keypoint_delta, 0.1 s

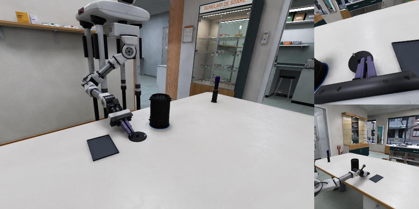R -115 353 600, 61 43 -66, -73 0 -68, 6. Base. Camera 377, 1 34 94, 100 -3 0

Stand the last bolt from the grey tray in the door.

R501501500496500496503500502
